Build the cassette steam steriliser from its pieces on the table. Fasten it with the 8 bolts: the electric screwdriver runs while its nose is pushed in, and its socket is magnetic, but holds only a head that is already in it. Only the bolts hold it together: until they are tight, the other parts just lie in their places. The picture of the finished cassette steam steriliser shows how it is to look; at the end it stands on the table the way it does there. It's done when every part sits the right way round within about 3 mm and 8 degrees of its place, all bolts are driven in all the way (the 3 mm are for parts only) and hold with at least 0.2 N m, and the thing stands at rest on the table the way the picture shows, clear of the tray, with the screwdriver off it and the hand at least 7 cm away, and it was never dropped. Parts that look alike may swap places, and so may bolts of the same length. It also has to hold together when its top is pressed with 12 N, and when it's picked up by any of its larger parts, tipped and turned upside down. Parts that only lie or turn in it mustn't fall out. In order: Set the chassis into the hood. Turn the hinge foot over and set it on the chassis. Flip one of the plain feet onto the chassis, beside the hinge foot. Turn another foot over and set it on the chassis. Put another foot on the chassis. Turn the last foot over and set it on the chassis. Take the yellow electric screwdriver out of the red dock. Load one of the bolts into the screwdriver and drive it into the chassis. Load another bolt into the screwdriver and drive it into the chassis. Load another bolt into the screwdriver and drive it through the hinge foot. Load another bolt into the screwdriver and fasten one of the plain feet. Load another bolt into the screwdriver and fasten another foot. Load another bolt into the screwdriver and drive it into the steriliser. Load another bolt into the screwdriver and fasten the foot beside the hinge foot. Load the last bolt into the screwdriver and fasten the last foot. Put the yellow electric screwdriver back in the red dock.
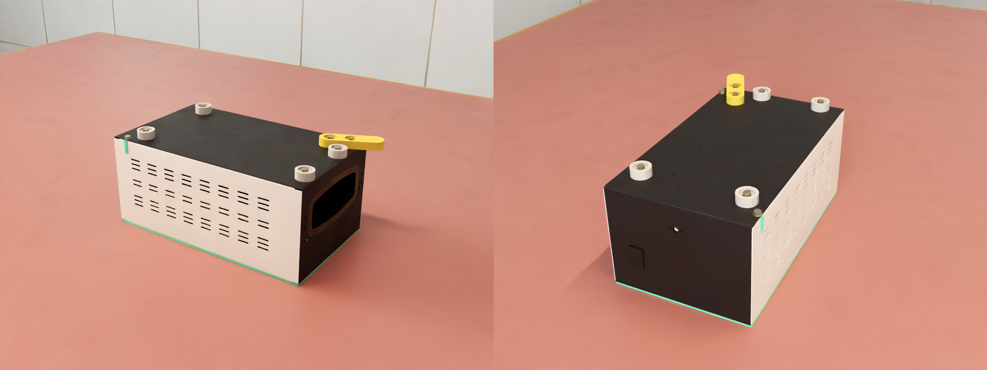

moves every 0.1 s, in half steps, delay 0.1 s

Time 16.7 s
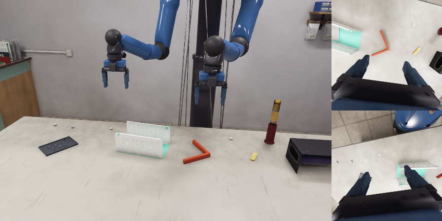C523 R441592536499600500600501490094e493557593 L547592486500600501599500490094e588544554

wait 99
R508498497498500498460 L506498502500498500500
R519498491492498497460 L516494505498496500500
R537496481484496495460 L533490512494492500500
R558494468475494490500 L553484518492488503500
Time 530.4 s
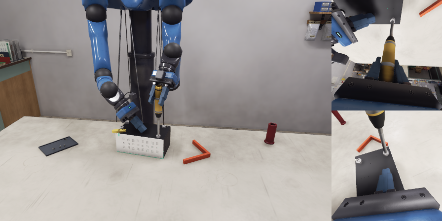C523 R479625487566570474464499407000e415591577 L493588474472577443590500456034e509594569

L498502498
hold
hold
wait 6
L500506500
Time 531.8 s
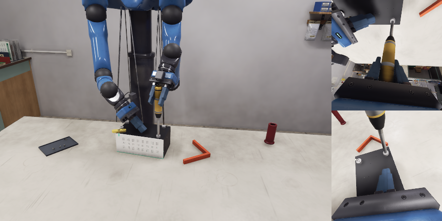C523 R479625487566570474464499407000e415591577 L492589474472577443590499456034e509594570

hold
hold
hold
hold
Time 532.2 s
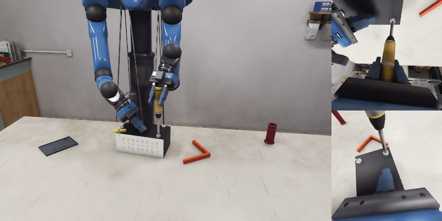C523 R479625487566570474464499407000e415591577 L492589474472577442590499456034e509594570

hold
hold
hold
hold
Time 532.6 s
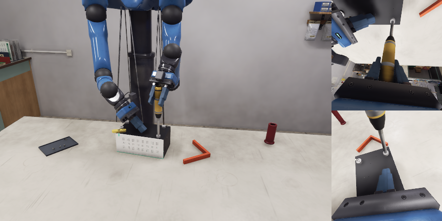C523 R479625487566570474464499407000e415591577 L492589474472577442590499456034e509594570

hold
hold
L500502498
L500498500
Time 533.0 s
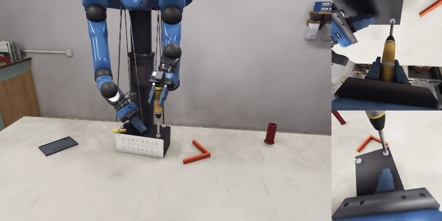C523 R479625487566570474464499407000e415591577 L492589474472577443590499456034e509594570

L500498500
L500498498
hold
hold
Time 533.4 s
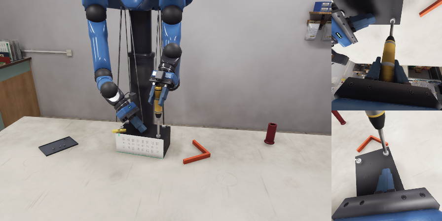C523 R479625487566570474464499407000e415591577 L492588474472577443590500456034e509594570

hold
R500506502
hold
hold
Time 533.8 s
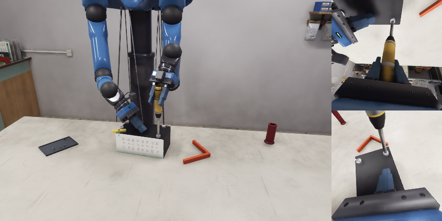C523 R479625487566570474464499407000e415591577 L492588474472577443590500456034e509594569

L500498500500500502500
hold
L500502500
L500506500
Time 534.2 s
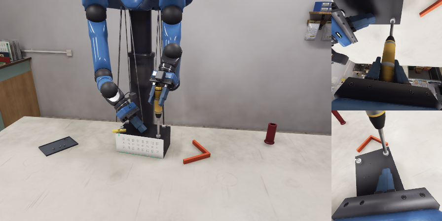C523 R479625487566570474464499407000e415591577 L493588473472577443590500456034e509594569

L500508500
L500510500
R500508500
hold
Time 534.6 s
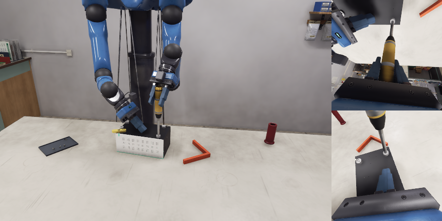C523 R479625487566570473464499407000e415591577 L493589474472577443590500456034e509594570

hold
hold
hold
hold
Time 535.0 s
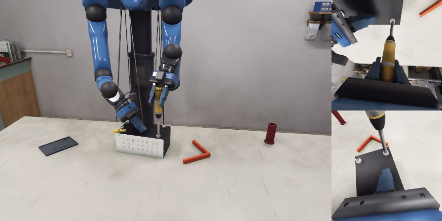C523 R479625487566570474464499407000e415591577 L493589474472577443590500456034e509594570

L500508498
L498508498
hold
hold
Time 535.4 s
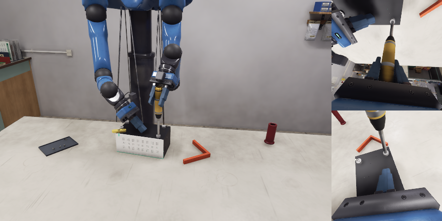C523 R479625487566570474464499407000e415591577 L493589474472577443590500456034e509594570

hold
L500508500
hold
L500508498
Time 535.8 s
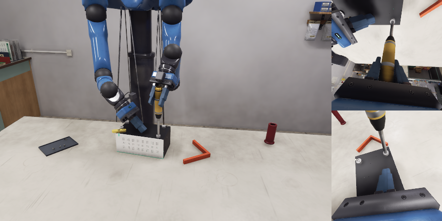C523 R479625487566570474464499407000e415591577 L493589474472577443590500456034e509594570

hold
hold
hold
hold
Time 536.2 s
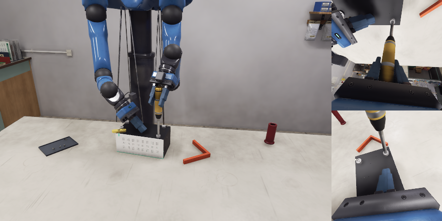C523 R479625487566570474464499407000e415591577 L493589474472577443590500456034e509594570

hold
L498508498
hold
L500508498
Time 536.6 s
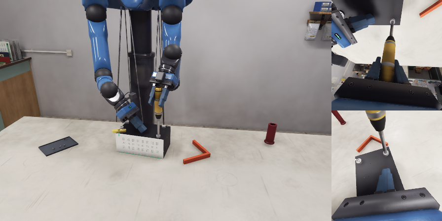C523 R479625487566570474464499407000e415591577 L493590474472577443590500456034e509594570

hold
hold
hold
L498508500
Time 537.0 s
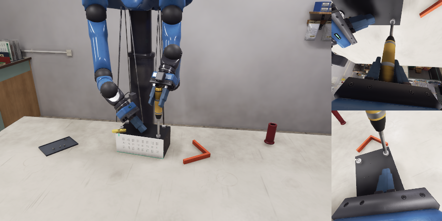C523 R479625487566570474464499407000e415591577 L493590474472577443590500456034e509594570

hold
hold
L500508498
hold
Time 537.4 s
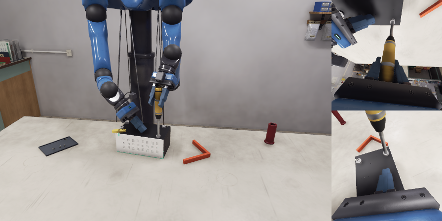C523 R479625487566570474464499407000e415591577 L493590474472577443590500456034e509594570

hold
L498508500
hold
hold
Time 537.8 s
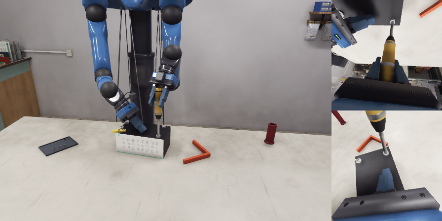C523 R479625487566570474464499407000e415591577 L493590474472577443590500456034e509594570

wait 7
L500506498
L500500498
L500492498
L500486498
L500478500
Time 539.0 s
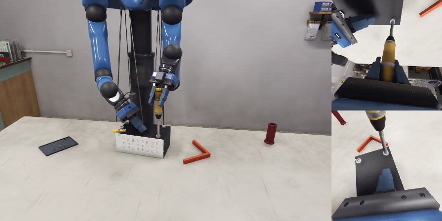C523 R479625487566570474464499407000e415591577 L493589474472577443590500456034e509594570

L500478500
R500506502 L502484498
hold
L500498500
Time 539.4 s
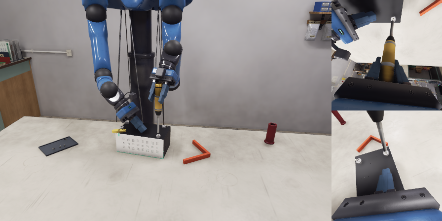C523 R479625487566570474464499407000e415591577 L493585473472577443590501456034e509593567

hold
hold
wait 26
R498504502
R494496504
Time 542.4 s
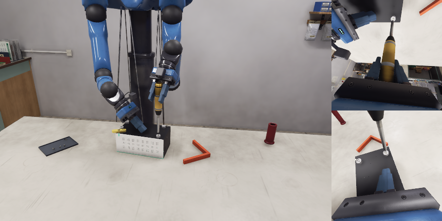C523 R479625487566570474464499407000e415591577 L493585473472577443590501456034e509593567

R484488505
R470474506498502502500
R456468505494504506514
R438470504493504511509
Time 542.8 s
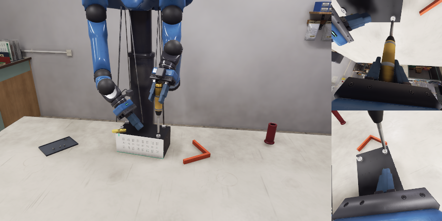C523 R475621488565571472463497407000e414592579 L493585473472577443590501456034e509593567

R420476502491508515500
R408482496489510519500
R399490495490512523500
R397494495492514523497
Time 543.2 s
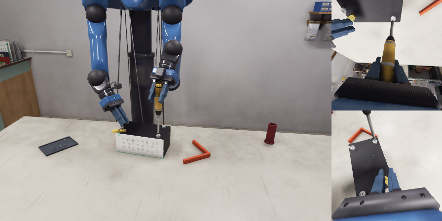C523 R456616488554576463458486410009e409595583 L493585473472577443590501456034e509593567

R395498495496516524500
R393502495498516524500
R393502495500516524500
R391500495502516524497
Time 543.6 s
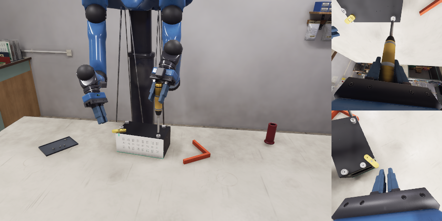C523 R432616487535582455451475416011e405597587 L493585473472577443590501456034e509593567

R394500497504518524500
R396502499508518524500
R398508499512518523500
R400520501516518523500
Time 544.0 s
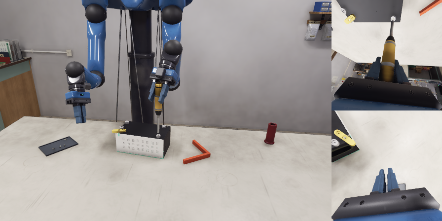C523 R409616486514588455446469422007e401596586 L493585473472577443590501456034e509593567

R406534502523516520503
R410546506531514520500
R417556512539514519500
R423564513545512517500
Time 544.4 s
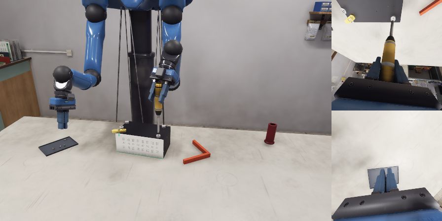C523 R388625487495596474441476423008e398593579 L493585473472577443590501456034e509593567

R431564513547510515500
R447558514541508511500
R463550513531506508500
R480540507516502505500
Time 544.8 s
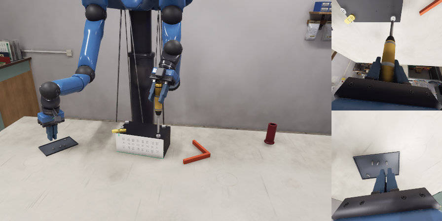C523 R374640490485599507437496423008e394585566 L493585473472577443590501456034e509593567

R494530502
R502522500500500500500
R502514500
hold
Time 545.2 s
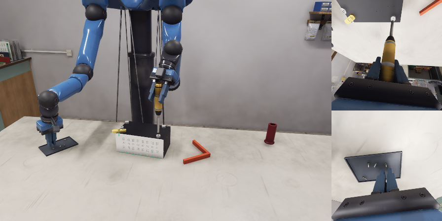C523 R373646490483598512436499423008e393581561 L493585473472577443590501456034e509593567

hold
hold
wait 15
R500500500
R502504498
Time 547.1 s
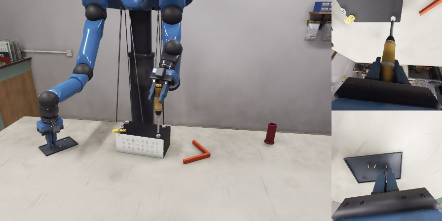C523 R373647490483598512437499423008e393581561 L493585473472577443590501456034e509593567

R504506496
R502508498
R502508498
R502506500
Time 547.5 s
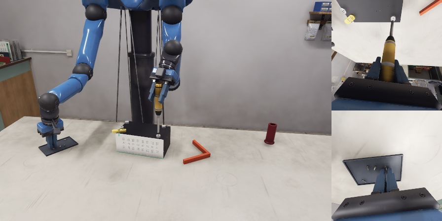C523 R373648490483598512437499423008e393581560 L493585473472577443590501456034e509593567

R500504500
R500504500
R502502500
R502502500
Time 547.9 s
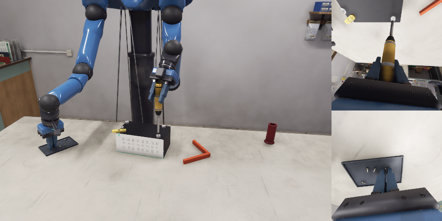C523 R374650489483598512437499423008e393580560 L493585473472577443590501456034e509593567

R500502500
R498502500
R498504502
hold
hold
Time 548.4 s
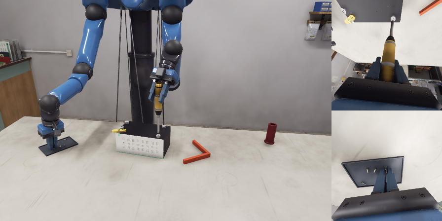C523 R374650489484598512437499423008e393580560 L493585473472577443590501456034e509593567

R498500500
hold
hold
R500500502
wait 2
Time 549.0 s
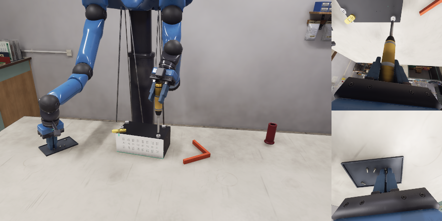C523 R374650489484598512437499423008e393580560 L493585473472577443590501456034e509593567

R500500500500500500497
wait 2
R500500502500500500509
hold
R500500500500500500497
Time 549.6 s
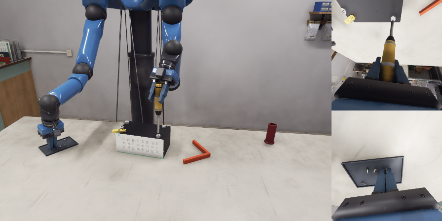C523 R374650489484598512437499423006e393580560 L493585473472577443590501456034e509593567

hold
R500500500500500500497
hold
hold
